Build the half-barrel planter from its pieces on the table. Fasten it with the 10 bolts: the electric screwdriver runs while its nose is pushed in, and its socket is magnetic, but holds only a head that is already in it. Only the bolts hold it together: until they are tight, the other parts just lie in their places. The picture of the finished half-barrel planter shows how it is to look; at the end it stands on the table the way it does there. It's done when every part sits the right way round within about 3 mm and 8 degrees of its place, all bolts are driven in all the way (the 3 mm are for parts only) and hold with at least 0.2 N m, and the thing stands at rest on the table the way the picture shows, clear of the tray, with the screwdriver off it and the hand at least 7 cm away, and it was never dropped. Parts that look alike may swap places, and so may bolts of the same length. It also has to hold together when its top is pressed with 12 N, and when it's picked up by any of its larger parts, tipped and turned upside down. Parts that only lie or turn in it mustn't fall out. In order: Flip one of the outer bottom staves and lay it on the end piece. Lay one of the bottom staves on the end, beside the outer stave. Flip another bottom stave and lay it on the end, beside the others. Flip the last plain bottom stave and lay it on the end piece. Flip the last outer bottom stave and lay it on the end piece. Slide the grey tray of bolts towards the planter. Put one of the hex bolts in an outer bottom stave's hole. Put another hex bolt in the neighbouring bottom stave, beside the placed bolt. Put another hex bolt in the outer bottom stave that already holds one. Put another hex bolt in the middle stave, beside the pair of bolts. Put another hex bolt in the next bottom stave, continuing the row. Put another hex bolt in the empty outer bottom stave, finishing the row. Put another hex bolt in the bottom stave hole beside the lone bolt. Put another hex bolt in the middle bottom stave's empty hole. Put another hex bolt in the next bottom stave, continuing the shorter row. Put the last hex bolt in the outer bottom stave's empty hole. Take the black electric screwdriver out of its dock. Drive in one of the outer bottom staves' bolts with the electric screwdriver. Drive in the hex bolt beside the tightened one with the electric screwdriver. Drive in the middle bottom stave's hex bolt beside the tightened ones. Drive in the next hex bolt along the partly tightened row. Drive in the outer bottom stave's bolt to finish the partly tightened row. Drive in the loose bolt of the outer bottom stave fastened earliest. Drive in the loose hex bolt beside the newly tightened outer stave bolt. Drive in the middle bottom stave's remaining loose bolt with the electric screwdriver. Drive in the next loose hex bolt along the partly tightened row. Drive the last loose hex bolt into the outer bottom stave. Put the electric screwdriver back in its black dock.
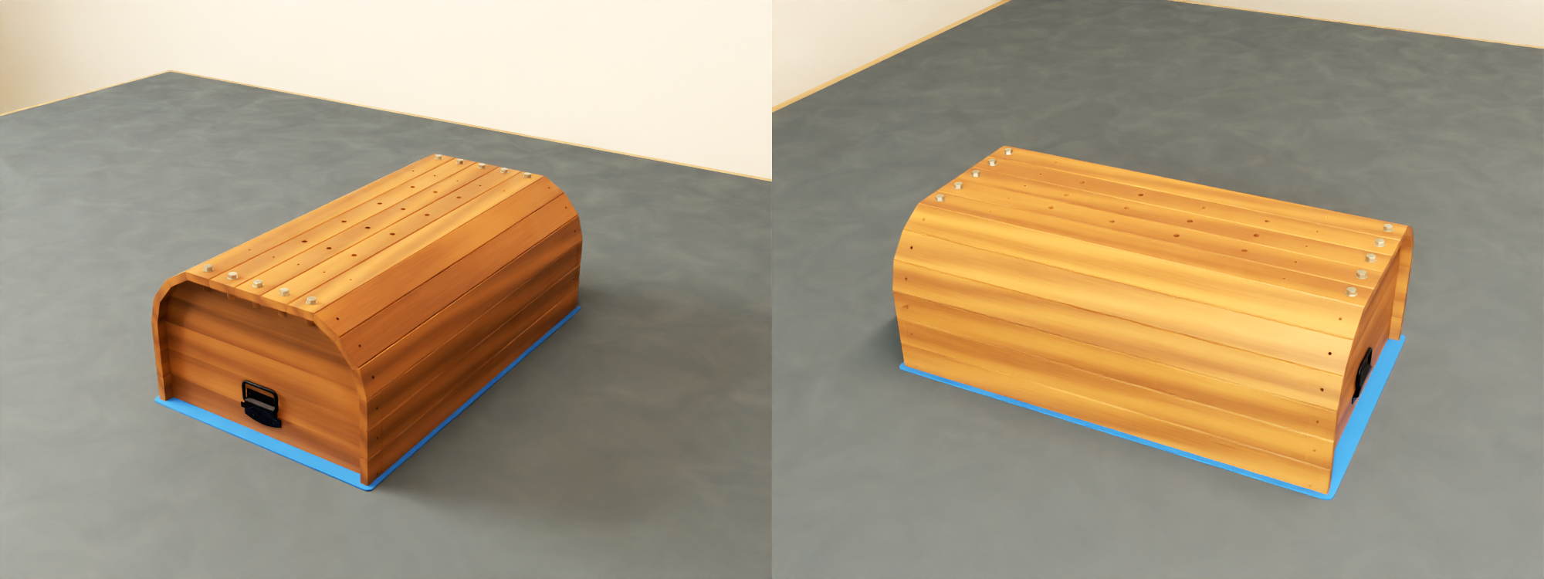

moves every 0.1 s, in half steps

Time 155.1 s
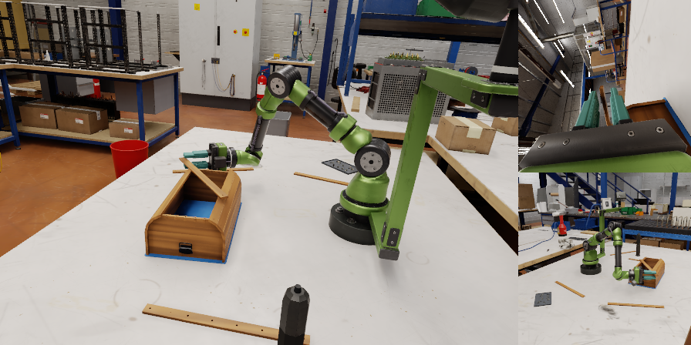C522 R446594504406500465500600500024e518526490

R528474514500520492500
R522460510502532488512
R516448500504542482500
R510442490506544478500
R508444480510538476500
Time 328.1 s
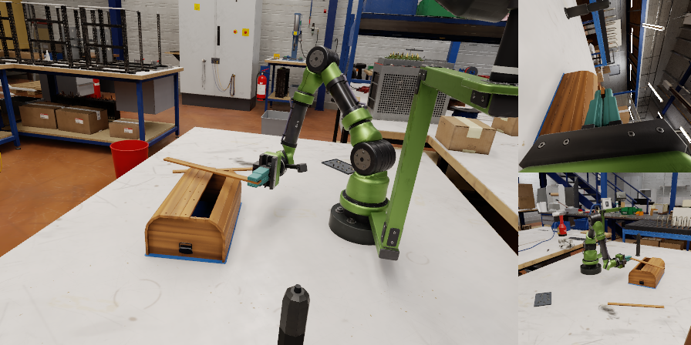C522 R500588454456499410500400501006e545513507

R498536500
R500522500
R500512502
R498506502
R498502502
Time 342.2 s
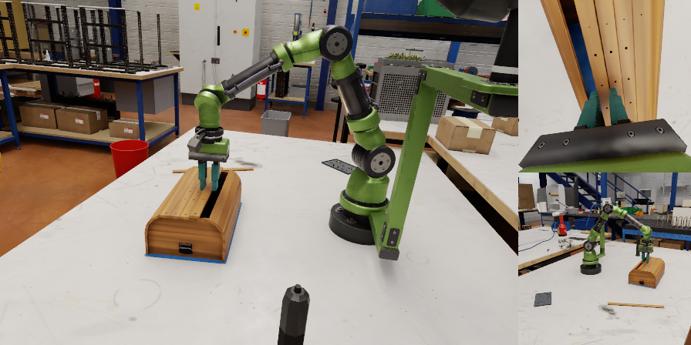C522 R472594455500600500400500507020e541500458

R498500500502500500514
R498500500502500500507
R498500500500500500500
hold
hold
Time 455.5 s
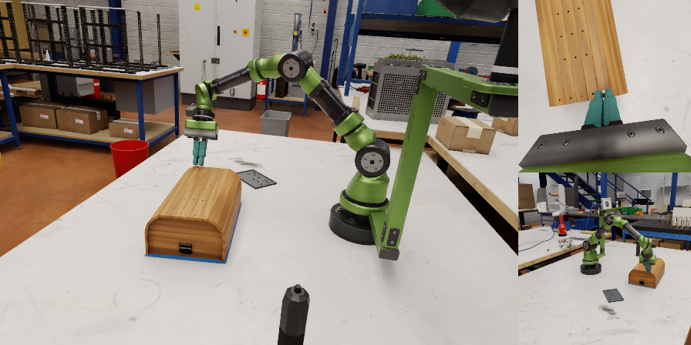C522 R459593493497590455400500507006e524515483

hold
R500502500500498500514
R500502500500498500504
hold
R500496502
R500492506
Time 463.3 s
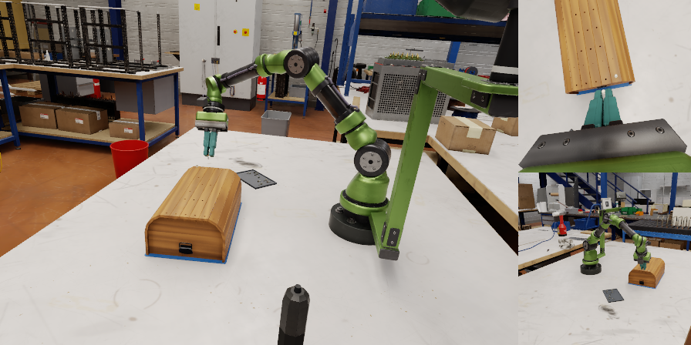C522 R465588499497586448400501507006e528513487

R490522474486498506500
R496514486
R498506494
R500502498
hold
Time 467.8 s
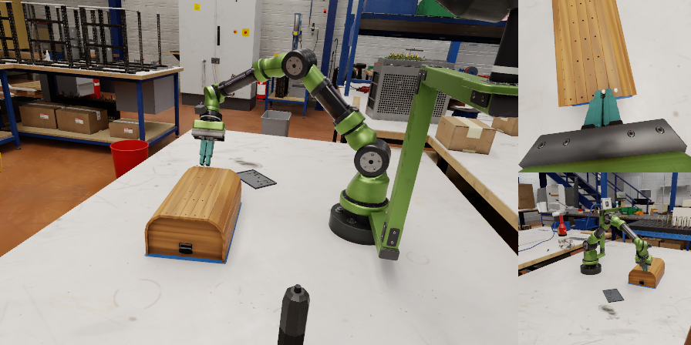C522 R464592493496583445400500507006e527514486

R500504500
hold
R500506500
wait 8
R500504500
R500502500
R500500500
R500498500
R500500500
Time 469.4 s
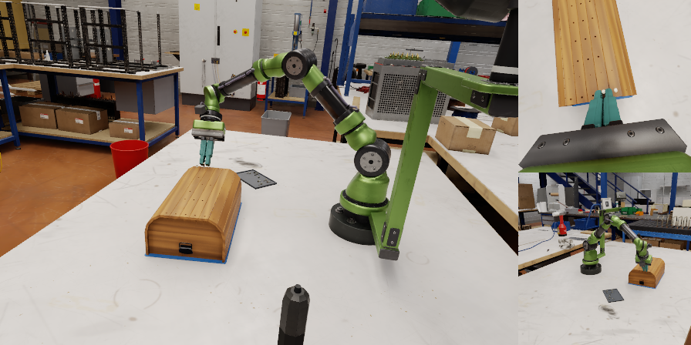C522 R464592493496583445400500507006e527514486

hold
R500502500
R500504500
hold
R500502500
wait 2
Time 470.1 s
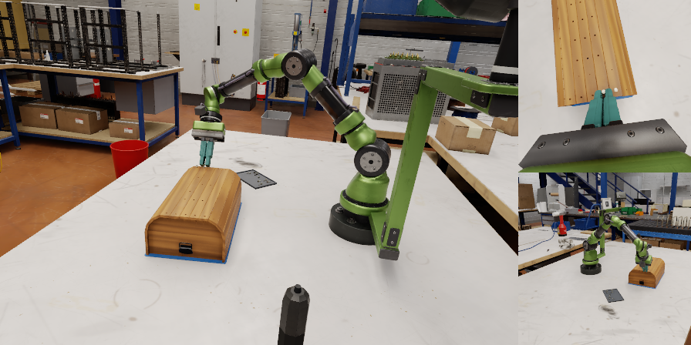C522 R464593493496583445400500507006e527514486

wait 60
R500500502500500500514
R500500502500500500504
hold
R500498502
R502492506
R504486514504500506500
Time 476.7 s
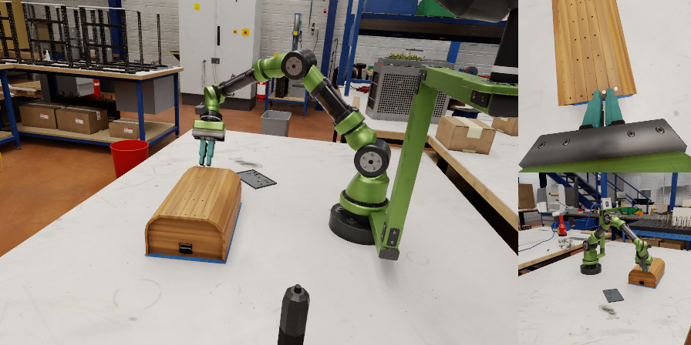C522 R464592493496583445400500507010e527514486

R504480524512500514503
R510478540524504526500
R518480554534508536500
R530486568540512538500
R542494580544518536500
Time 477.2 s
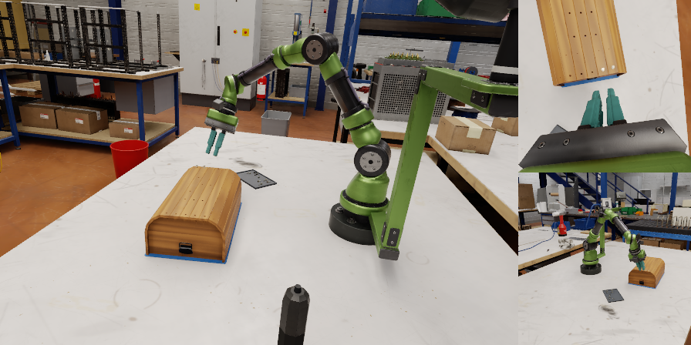C522 R468587506471590468404473509013e541502481

R556504584546522530500
R568514586546524522500
R574524582546524512500
R576530578544524506500
R574540570546520498500
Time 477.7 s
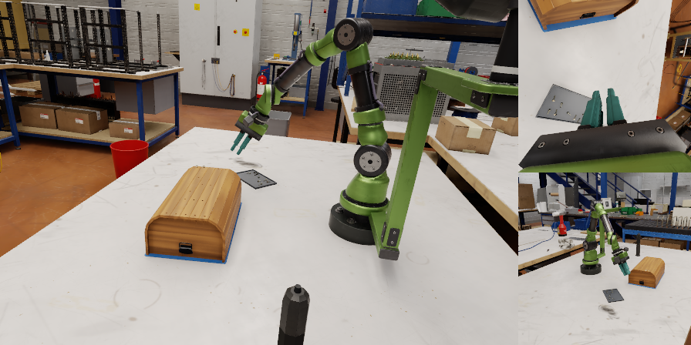C522 R487592528453587515414451512013e557494476

R570550564552516488500
R556548548550508482500
R542540534542502478500
R532534526540498476500
R528536522540494466500e410538446
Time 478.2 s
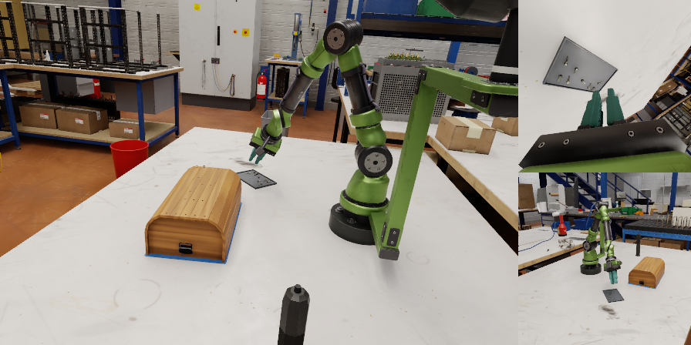C522 R501603540468578554407463498013e547497470

R526540518540494456500
R518538514536494458500
R510532512526494466500
R506524508516498478500
R502518504508500488500
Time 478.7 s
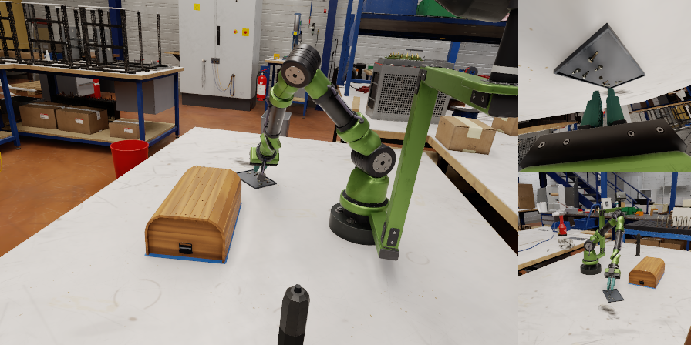C522 R506612544490567573401498488013e523514452

hold
hold
hold
hold
hold
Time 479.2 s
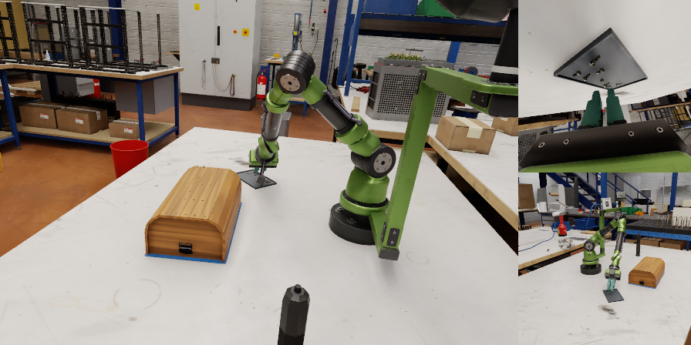C522 R506613544491567574401500488013e521517451

hold
hold
hold
hold
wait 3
R500504502
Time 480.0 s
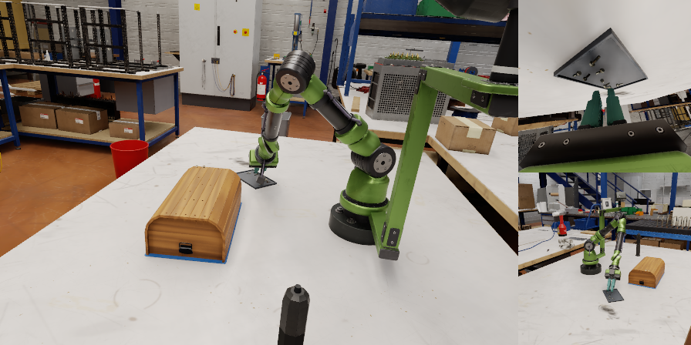C522 R506613544491567574401500488013e521517451

R500510502
R500518502
R500522504
R500520504
R500514502
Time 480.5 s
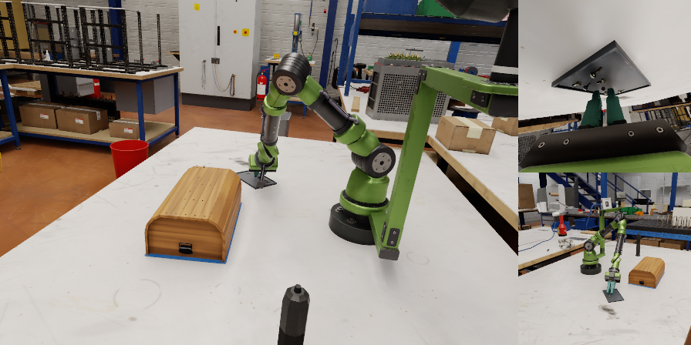C522 R506618545491567574401500488013e519518455

hold
R500502500
hold
R500502500500500500487
hold
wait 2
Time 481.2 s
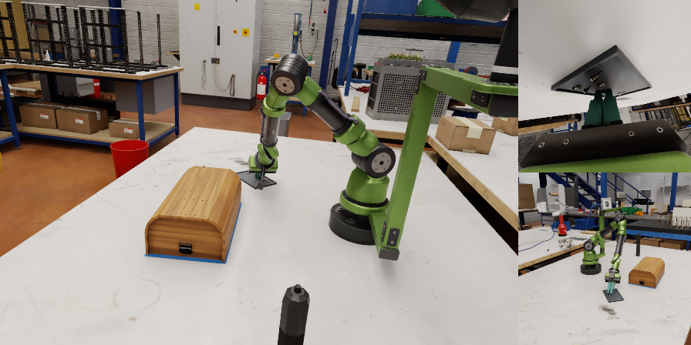C522 R506619545491567574401500488006e518519455

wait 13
R500500500
R500496498498498500500
R500486498
R496468496494494498500
R490448490490486496500
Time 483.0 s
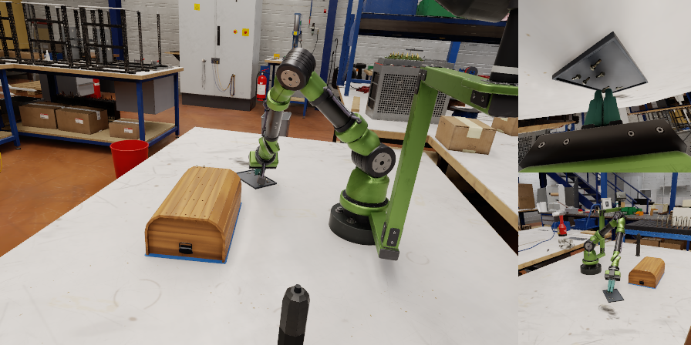C522 R505614544489569571401501484006e522515455

R478432478484476494500
R468424464478466494500
R456428448474458494500
R448436436474450494500
R444442428480446492500
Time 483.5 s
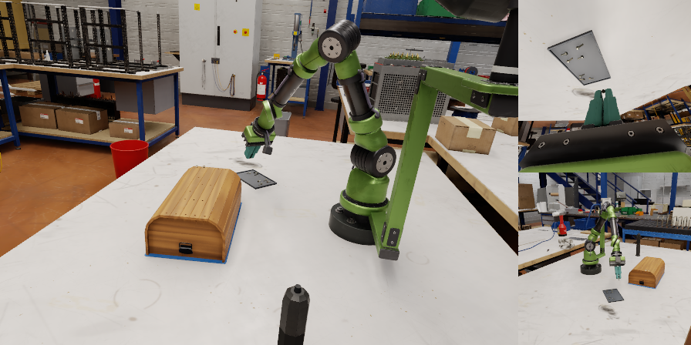C522 R494594531470583547415499448006e544499454

R442448420484444490500
R440456414488440488500
R438462412494440486500
R440466410500440484500
R446470408504440482500
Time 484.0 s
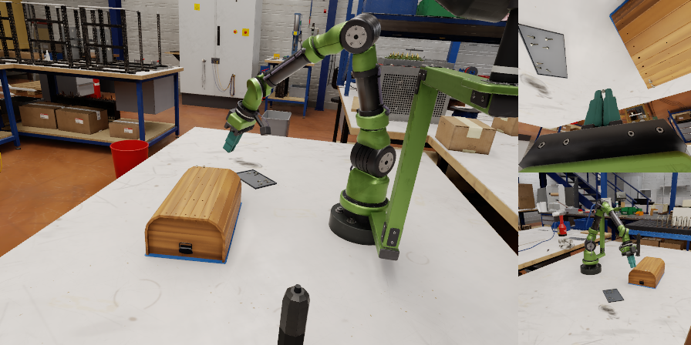C522 R478583507464590522456504410006e555494456

R452474406506440480500
R454478404510440480500
R456480402512442480500e482510470
R458482400514444480500
R462486400516446480500
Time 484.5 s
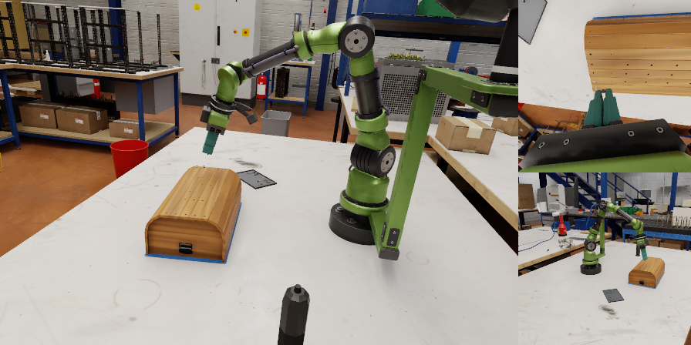C522 R466577480473595514512518402006e552496450

R466488402518446480500
R468490402518446480500
R470492400518448480500
R472496400518450480500
R476500400520450480500
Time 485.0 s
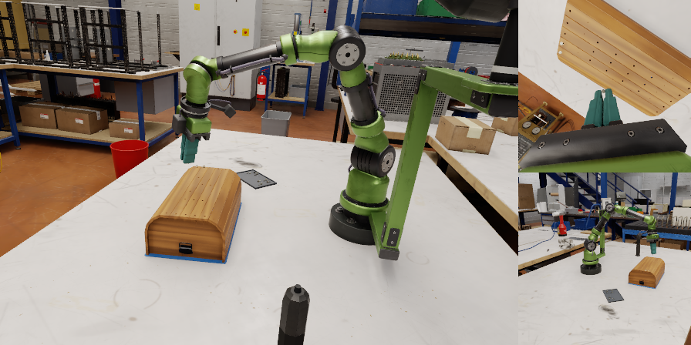C522 R457575453484596520561526425006e544502440

R480504402520450480500e470538450
R482506402520452480500
R484512400522452478500
R484518400522452476500
R490530408522454474500
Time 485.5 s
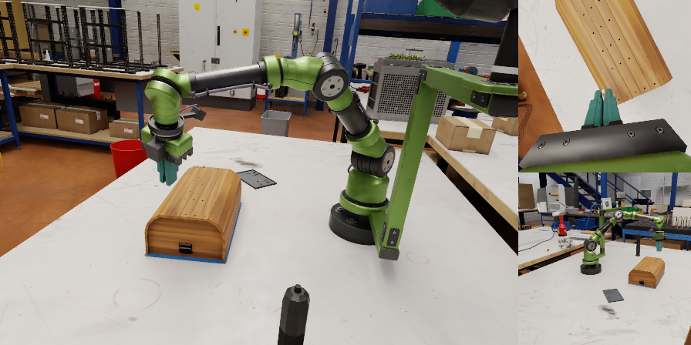C522 R453579425492593535592520467006e534516427

R496542420522458470500
R500548444520466470500
R502548470516474474500
R504536488510484482500
R502522500504494490500
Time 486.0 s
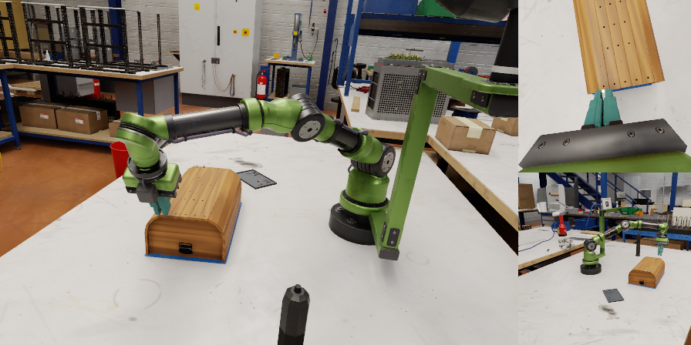C522 R453590415503588547600501493006e523535419

R500510504
hold
R500500500500500500500
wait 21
R500500502
R500502508
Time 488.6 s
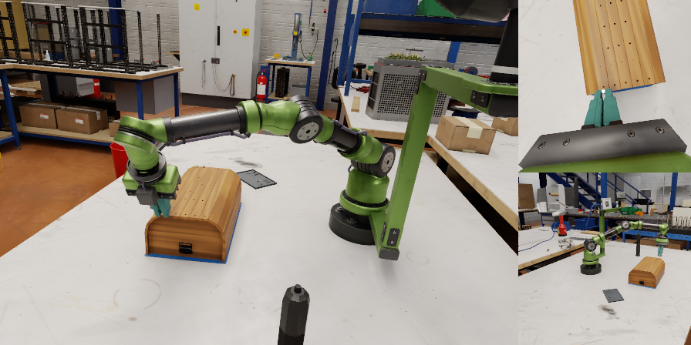C522 R453591415504588547600500493006e522536419

R500504512
R500506510
R500506506
hold
R500502500
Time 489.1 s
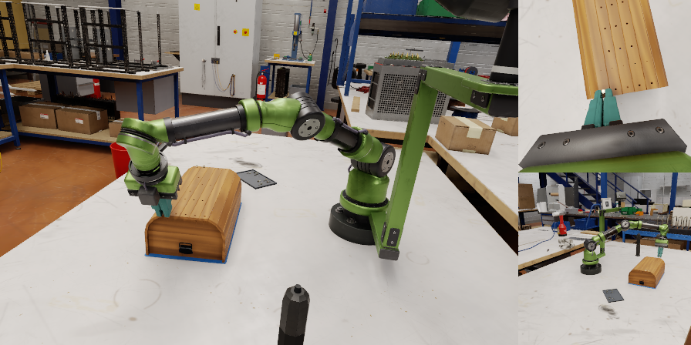C522 R453592417504588547600500493006e523535420

R500502500
R500504500
hold
R500504500
hold
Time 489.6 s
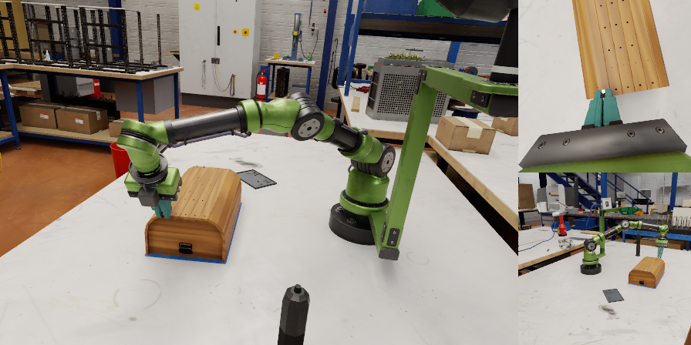C522 R453593417504588547600500493006e523535420

R500502500
hold
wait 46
R500500502
hold
hold
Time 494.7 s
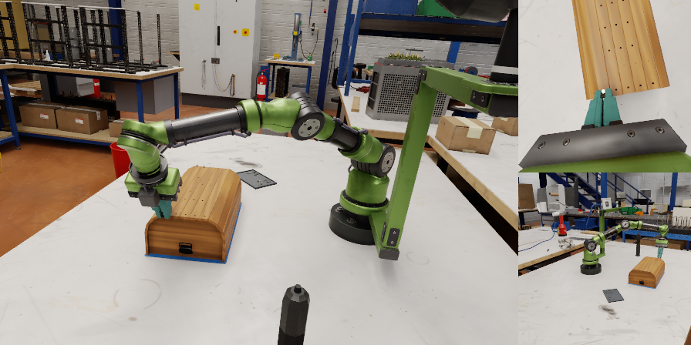C522 R453593418504588547600500493006e523535420

R500500500500500500514
R500500500500500500504
hold
R500498498
R500492494
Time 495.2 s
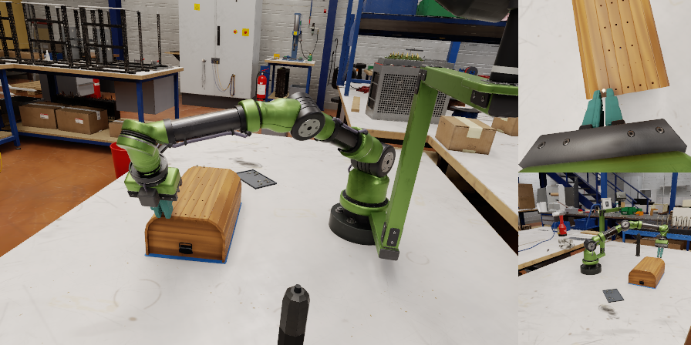C522 R453593417504588547600500493010e523535420

R498478496500504504500
R496464502498508512503
R496454520494518522500
R496450542492526528500
R498456566490530534500e550424522
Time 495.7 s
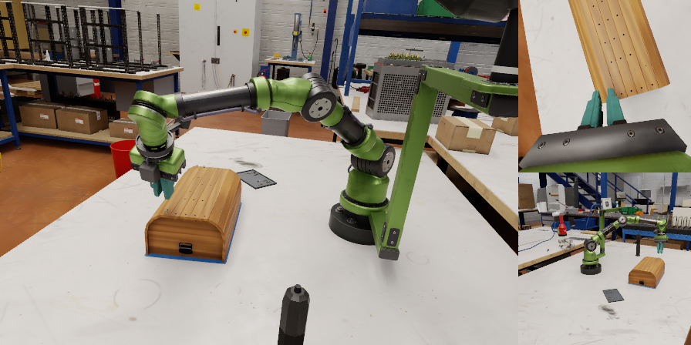C522 R452582423494590544596517477013e528525422

R500466584488532536500
R502474596486530534500e546424552
R504482600488528530500
R506490602488526526500
R508494602488524524500
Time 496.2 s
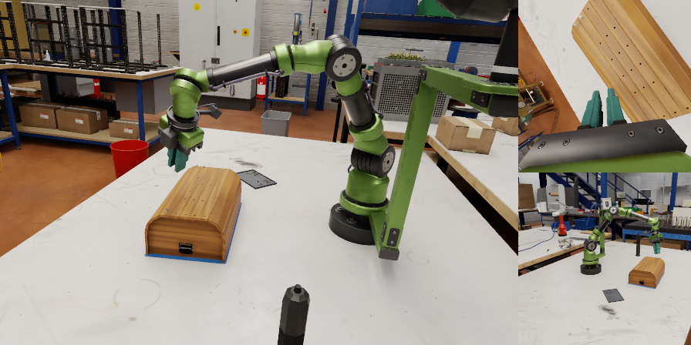C522 R453577450478591536577538450013e540507434

R510496604488522522500
R514500604488520522500
R518502604488520520500
R522504602488520520500
R526506600488520520500
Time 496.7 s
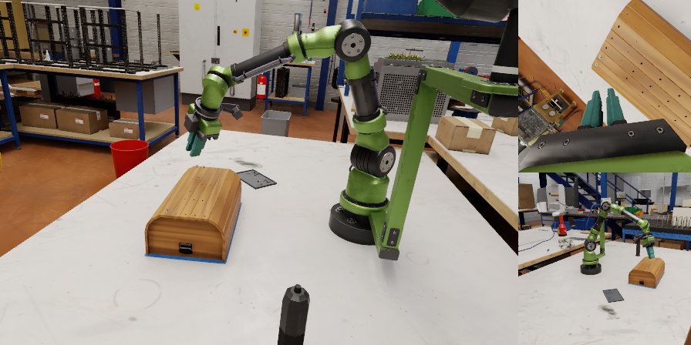C522 R458577479467589531557545431013e548498447

R530510596488518518500
R532510596486518518500
R532510596486518518500
R536512594486518518500
R540512592484520518500
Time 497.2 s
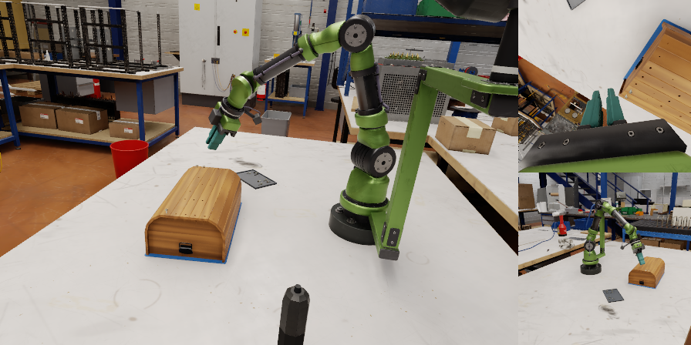C522 R468580505456586526536543417013e554494459

R542514590484520518500
R544518588484518518500
R548524588482518518500
R550528586480520518500
R550534584478522520500e492508548
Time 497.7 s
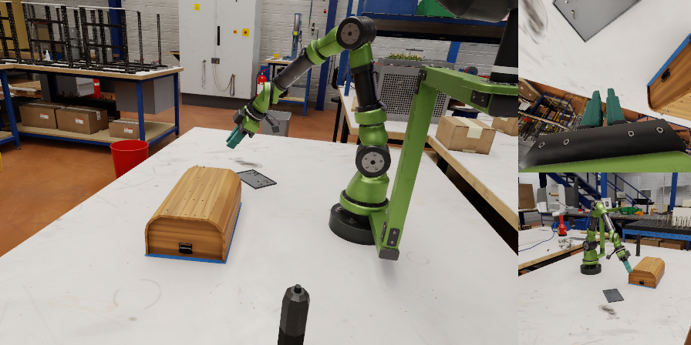C522 R481587529446582520512531406013e557494472

R552538580476522520500
R550544576474522522500
R546552572474522522500
R540562562474520520500
R534570550478518518500
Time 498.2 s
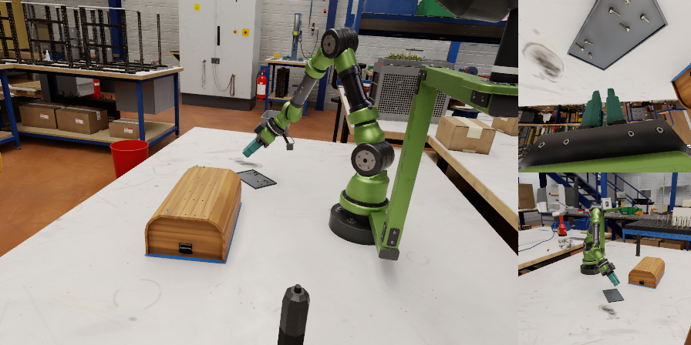C522 R494601548433574513488507401013e552500490

R526568534484514512500
R516560520490508506500
R508544510
R504526504500500502500
R502510502
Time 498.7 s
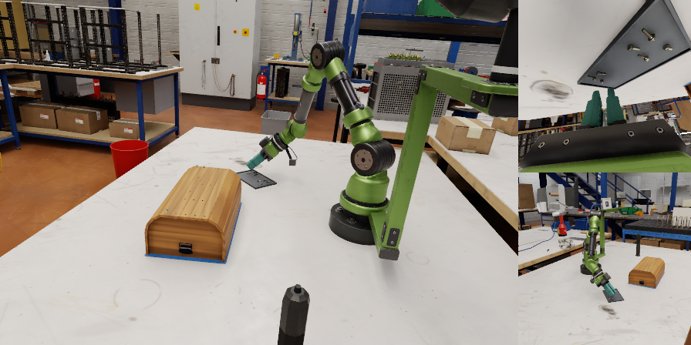C522 R497614552430571512483500401013e547508503

R500504500
hold
hold
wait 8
R498506500
R496512502
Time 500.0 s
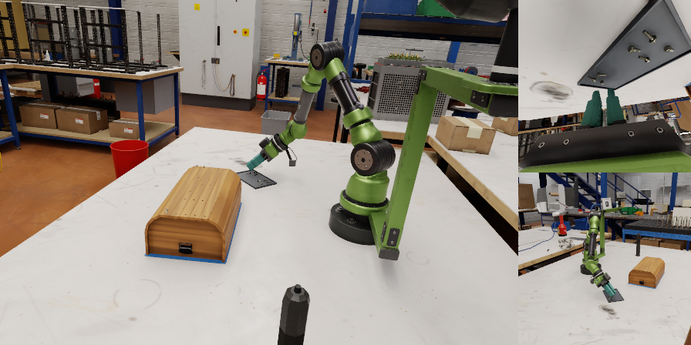C522 R497614552430571512483500401013e547509503

R494516502
R494520502
R496518502
R500510500
hold
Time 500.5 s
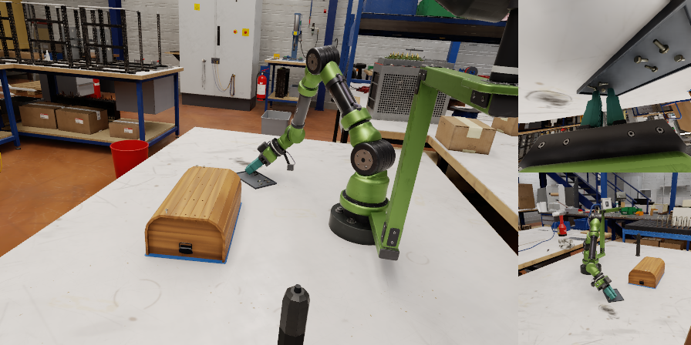C522 R495619552430571512483500401013e545512505

hold
R500500500500500500487
hold
hold
hold
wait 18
